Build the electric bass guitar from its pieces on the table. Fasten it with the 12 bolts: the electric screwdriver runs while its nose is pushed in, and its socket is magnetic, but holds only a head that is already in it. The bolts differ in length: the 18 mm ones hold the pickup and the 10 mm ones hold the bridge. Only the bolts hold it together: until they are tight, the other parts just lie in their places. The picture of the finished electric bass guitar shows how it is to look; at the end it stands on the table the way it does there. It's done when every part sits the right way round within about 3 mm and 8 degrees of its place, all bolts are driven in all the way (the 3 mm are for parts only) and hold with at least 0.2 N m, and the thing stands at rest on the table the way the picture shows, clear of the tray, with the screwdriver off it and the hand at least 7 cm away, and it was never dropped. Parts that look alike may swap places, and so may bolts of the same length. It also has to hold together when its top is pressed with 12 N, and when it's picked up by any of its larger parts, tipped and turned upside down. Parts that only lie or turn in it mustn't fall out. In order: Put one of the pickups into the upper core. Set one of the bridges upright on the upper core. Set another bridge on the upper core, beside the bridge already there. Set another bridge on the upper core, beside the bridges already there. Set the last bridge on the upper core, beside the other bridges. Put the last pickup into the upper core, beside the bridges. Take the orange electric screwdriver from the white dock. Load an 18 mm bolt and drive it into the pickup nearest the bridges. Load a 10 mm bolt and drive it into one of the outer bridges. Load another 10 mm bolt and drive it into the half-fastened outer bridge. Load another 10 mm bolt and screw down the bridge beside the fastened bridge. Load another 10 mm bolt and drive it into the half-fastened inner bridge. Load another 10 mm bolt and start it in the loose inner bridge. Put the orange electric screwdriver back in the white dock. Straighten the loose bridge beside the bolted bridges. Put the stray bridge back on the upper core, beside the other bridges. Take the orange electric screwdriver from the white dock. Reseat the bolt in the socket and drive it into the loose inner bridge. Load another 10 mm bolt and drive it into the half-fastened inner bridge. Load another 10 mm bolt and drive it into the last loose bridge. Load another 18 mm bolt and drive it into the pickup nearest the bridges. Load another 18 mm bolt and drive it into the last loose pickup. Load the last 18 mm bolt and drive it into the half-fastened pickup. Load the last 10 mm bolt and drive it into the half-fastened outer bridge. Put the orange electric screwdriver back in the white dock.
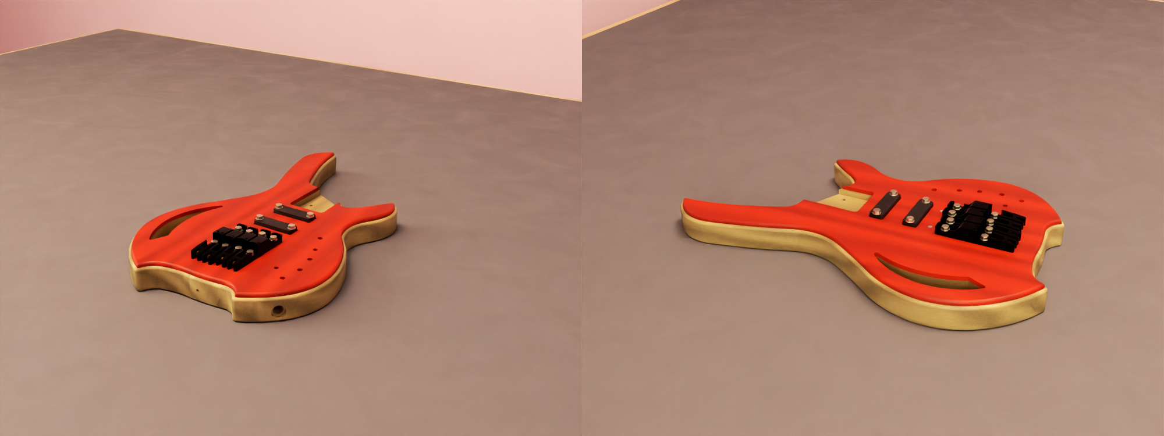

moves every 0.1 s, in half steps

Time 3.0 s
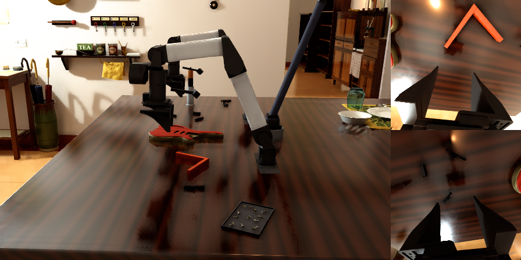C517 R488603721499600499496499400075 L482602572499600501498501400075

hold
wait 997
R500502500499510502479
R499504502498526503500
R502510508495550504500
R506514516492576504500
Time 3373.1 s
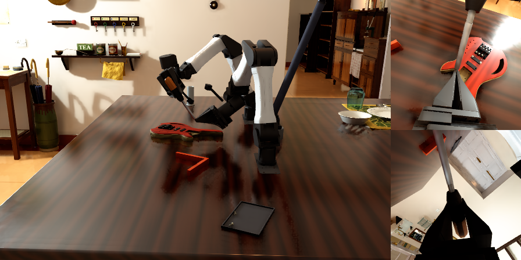C517 R486584630511506401585447506027 L504613635424564487485503599002

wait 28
L499500502500500500522
hold
hold
hold
hold
hold
hold
hold
R496496499498500503500
R487498501499504509500
R479498505500510517500
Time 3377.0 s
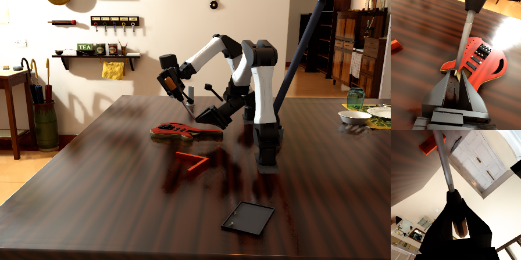C517 R485584630510506401585447505027 L504613635424564487485503599024

R475490515501518530500
R479484527504528544500
R487476540506536555500
R494474544507542563500
R497472547507544568500
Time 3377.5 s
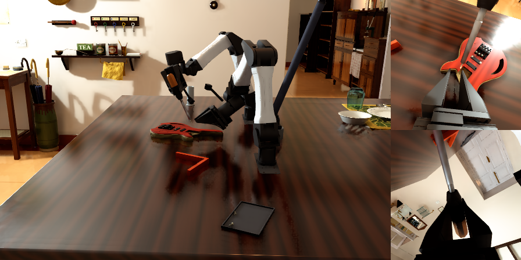C517 R485583635495509401593465492027 L503613635424564487485503599024

R499472543507546571500
R500470542504546571500
R504470537503542566500
R504476532502534557500
R502484526501526544500
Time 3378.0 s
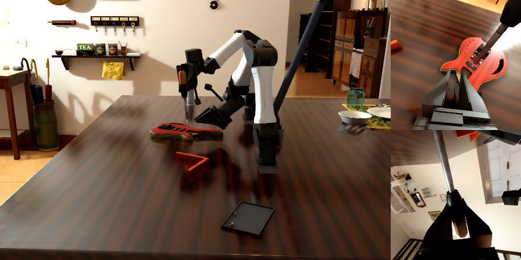C517 R490582642470510405595495469027 L503613635424564487485503599024

R498496520498516530500
R491502516498508520500
R489500512
R490492508
R491490503
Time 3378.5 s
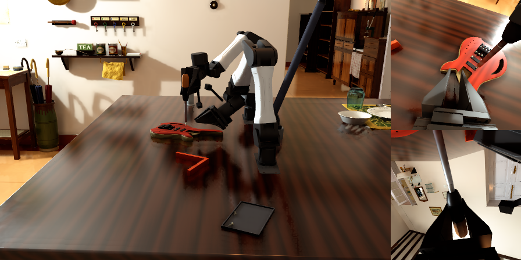C517 R490587646463510408593503463027 L503613635424564487485503599024

hold
hold
hold
hold
hold
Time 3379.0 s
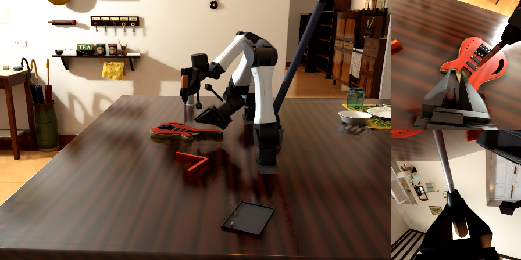C517 R490587646462509408593503463027 L503613635424564487485503599024

hold
hold
hold
hold
hold
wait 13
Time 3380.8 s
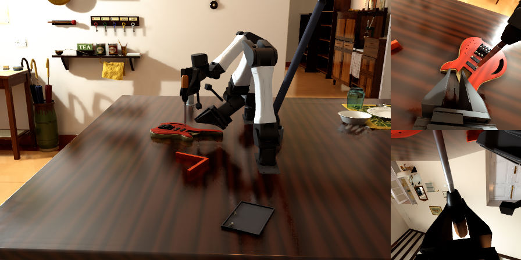C517 R490587646462509408593503463027 L503613635424564487485503599024

hold
hold
hold
hold
hold
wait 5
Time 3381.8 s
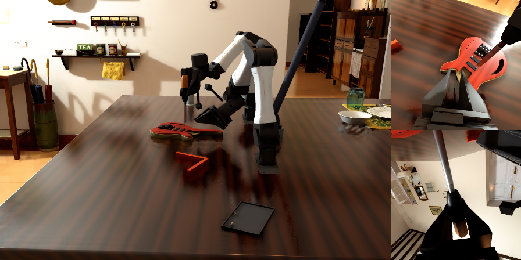C517 R490587646462509408593503463027 L503613635424564487485503599024

hold
hold
hold
hold
hold
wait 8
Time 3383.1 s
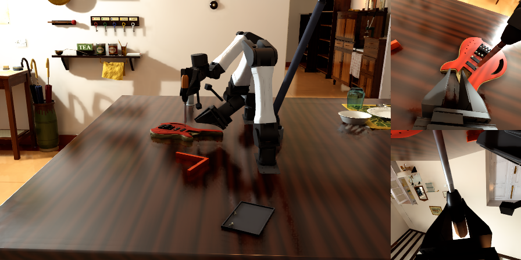C517 R490587646462509408593503463027 L503613635424564487485503599024

hold
hold
hold
hold
hold
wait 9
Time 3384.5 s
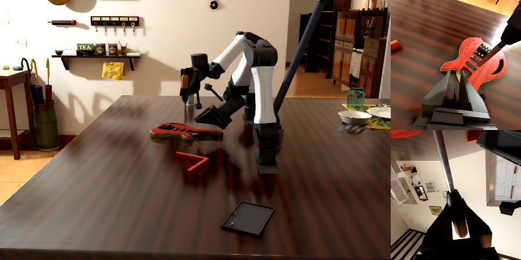C517 R490587646462509408593503463027 L503613635424564487485503599024

hold
hold
hold
hold
hold
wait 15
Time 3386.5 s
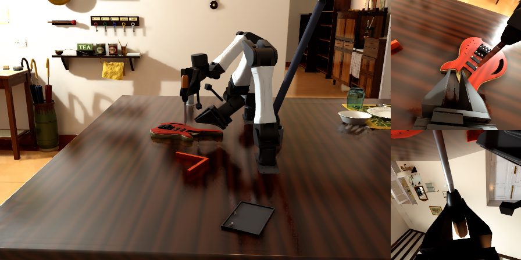C517 R490587646462509408593503463027 L503613635424564487485503599024

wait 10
L501502498501500498500
L502508487505498486500
L506514470508494471500
L505520450517486451500
L508524435525482432500
